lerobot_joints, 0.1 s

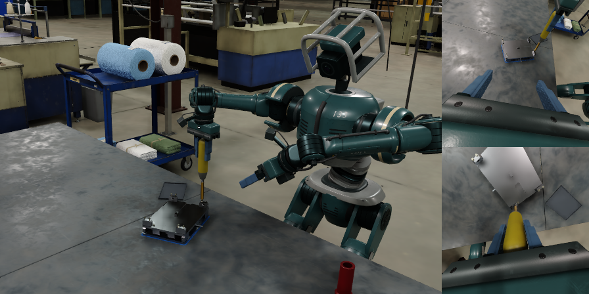R joints 87 65 -71 116 -84 105 51, 392 -289 234, 0 0 -100, 1 -100 0, 34. L joints -65 142 65 88 155 -50 -64, 513 48 296, 1 -78 -63, -100 -2 0, 90. Torso joints 346. Base. Camera 1440 791 816, -68 -65 -34, -70 72 3
{"right_j1.pos": 87.3, "right_j2.pos": 65.1, "right_j3.pos": -71.1, "right_j4.pos": 116.2, "right_j5.pos": -83.6, "right_j6.pos": 105.3, "right_j7.pos": 51.0, "right_grip.pos": 31, "left_j1.pos": -64.7, "left_j2.pos": 142.0, "left_j3.pos": 64.6, "left_j4.pos": 88.4, "left_j5.pos": 155.0, "left_j6.pos": -50.2, "left_j7.pos": -64.2, "left_grip.pos": 82, "t1.pos": 346.4, "forward.pos": 0.0, "left.pos": 0.0, "turn_left.pos": 0.0}

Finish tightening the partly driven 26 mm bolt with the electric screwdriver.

{"right_j1.pos": 87.1, "right_j2.pos": 65.1, "right_j3.pos": -71.1, "right_j4.pos": 116.3, "right_j5.pos": -83.8, "right_j6.pos": 105.2, "right_j7.pos": 51.0, "right_grip.pos": 0, "left_j1.pos": -64.7, "left_j2.pos": 142.0, "left_j3.pos": 64.6, "left_j4.pos": 88.5, "left_j5.pos": 155.0, "left_j6.pos": -50.2, "left_j7.pos": -64.3, "left_grip.pos": 82, "t1.pos": 346.5, "forward.pos": 0.0, "left.pos": 0.0, "turn_left.pos": 0.0}
